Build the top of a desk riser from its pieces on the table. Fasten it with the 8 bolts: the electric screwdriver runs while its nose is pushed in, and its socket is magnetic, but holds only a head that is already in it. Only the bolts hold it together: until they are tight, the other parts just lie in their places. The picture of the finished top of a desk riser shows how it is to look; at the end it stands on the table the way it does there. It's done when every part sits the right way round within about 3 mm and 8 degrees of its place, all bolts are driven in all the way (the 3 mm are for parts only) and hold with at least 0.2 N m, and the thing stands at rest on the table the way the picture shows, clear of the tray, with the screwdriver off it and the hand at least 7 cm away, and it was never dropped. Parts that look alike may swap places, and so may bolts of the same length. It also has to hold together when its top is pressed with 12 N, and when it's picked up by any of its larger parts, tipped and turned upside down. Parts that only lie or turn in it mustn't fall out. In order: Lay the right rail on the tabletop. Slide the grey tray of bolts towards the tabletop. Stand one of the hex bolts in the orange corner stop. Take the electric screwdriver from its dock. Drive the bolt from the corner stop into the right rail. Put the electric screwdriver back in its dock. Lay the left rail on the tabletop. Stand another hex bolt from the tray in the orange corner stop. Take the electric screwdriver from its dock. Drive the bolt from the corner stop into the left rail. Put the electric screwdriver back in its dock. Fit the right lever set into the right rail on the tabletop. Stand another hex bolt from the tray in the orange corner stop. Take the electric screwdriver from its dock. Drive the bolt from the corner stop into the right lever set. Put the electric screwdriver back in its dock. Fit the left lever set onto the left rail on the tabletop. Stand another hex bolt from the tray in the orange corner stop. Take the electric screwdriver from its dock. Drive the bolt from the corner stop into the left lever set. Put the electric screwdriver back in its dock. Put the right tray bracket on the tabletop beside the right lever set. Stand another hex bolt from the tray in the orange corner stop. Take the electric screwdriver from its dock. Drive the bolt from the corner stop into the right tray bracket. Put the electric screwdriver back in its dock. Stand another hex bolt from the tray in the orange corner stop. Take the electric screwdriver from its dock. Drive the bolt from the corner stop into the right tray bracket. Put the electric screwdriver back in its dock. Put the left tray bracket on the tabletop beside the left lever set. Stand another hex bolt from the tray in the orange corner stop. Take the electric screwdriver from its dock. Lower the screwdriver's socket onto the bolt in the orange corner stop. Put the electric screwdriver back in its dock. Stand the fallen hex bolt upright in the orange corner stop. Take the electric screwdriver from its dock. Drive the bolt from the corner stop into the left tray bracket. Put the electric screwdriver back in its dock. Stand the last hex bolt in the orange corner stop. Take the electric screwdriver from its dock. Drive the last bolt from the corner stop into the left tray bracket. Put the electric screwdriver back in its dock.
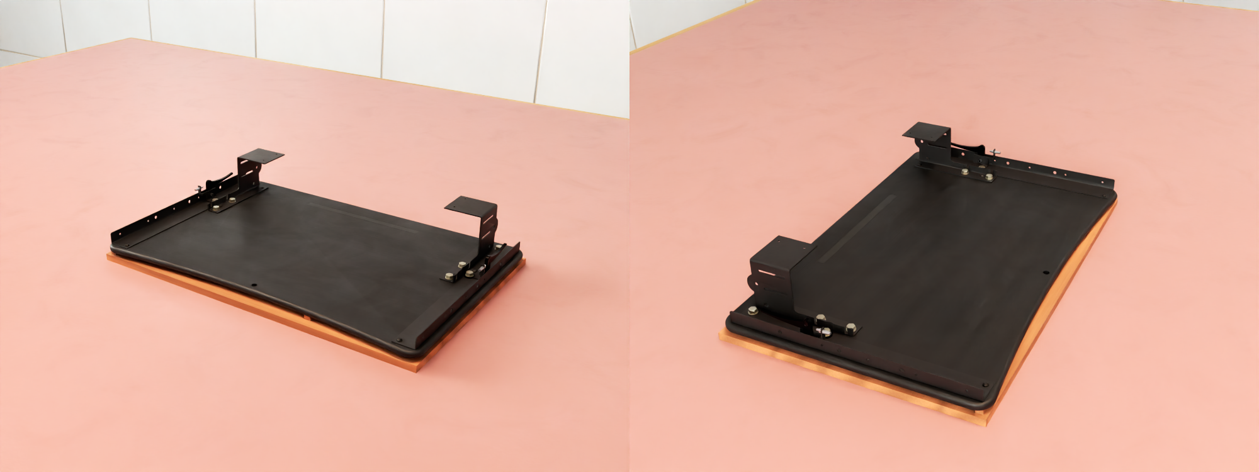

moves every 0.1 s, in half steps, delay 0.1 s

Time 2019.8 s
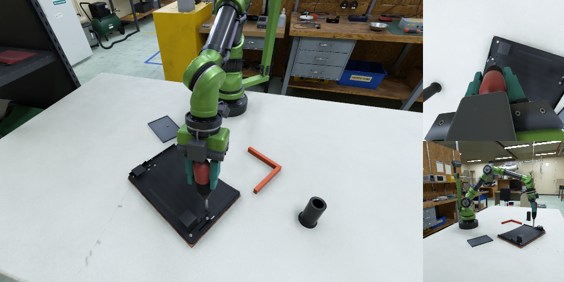C543 R491595317494597477404501530041e515520403

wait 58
R500500500
R500504500
R500506500
R500504500
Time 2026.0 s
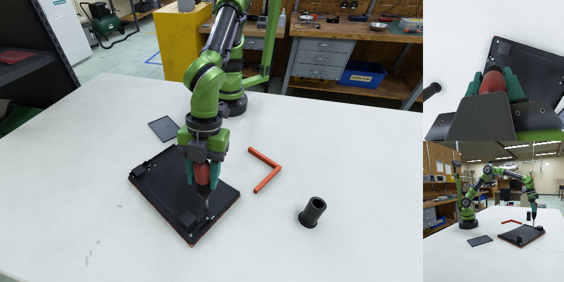C543 R491596317494597477404501530041e515520403

R500504500
R500504500
hold
hold
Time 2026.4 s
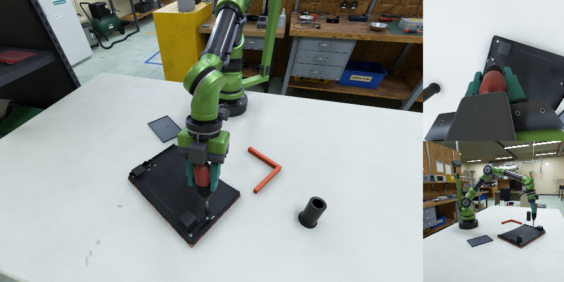C543 R491597317494597477404501530041e515520403

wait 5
R502502501
hold
R501502503
R497502501
hold
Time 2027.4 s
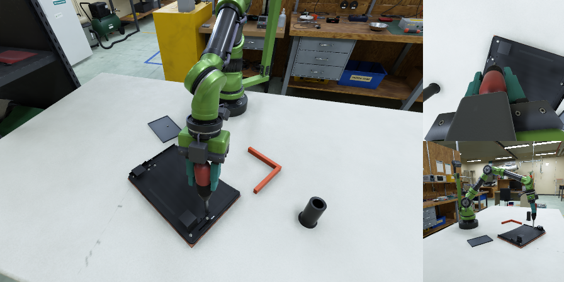C543 R491597317494597476404501530041e515520403

R497502498
R499502497
R501500498
R503500499
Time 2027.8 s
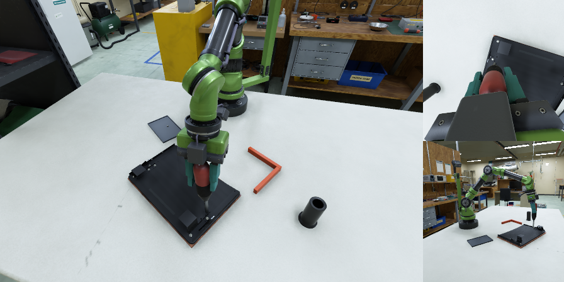C543 R490597317495597477404502530041e515520403

hold
R500502500
hold
hold
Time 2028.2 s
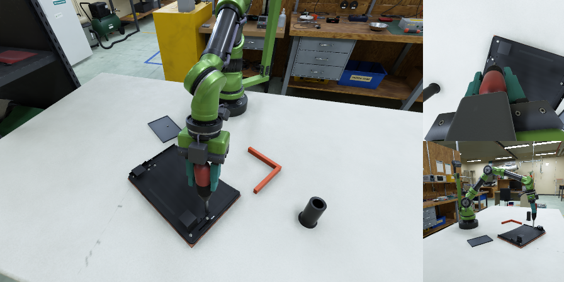C543 R491597317494597477404501530041e515520403

hold
hold
hold
hold
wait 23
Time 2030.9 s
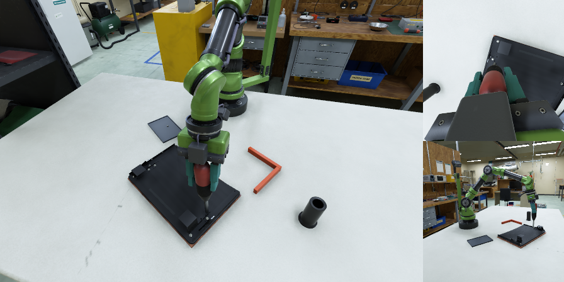C543 R491597317494597477404501530041e515520403

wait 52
R499504502
R499508502
R501510503
hold
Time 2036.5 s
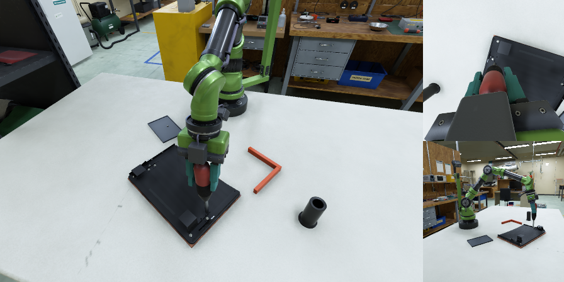C543 R491597317494597476404502530041e515520403

hold
R499508502
hold
hold
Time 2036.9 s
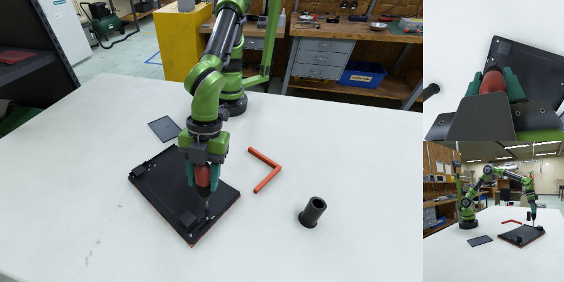C543 R491598317494597476404501529041e515520403

hold
hold
hold
hold
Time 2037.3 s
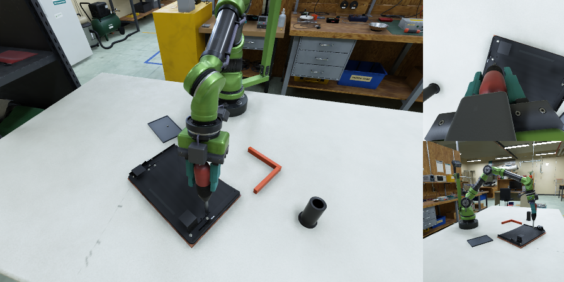C543 R491598317494597476404502529041e515520403

hold
hold
hold
hold
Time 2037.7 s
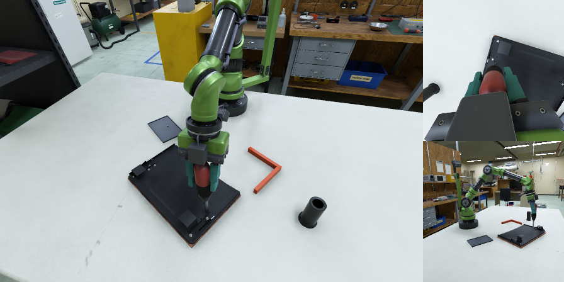C543 R491598317494597476404502529041e515520403

hold
hold
hold
hold
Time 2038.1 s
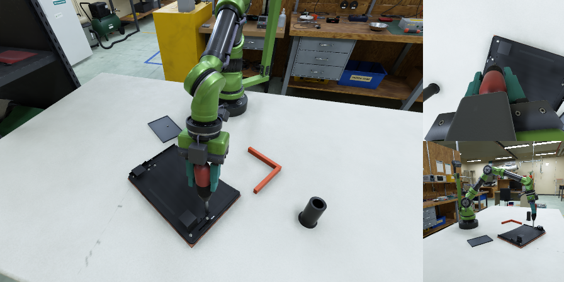C543 R491598317494597476404502529041e515520403

R500508500
hold
R499508502
R499508502
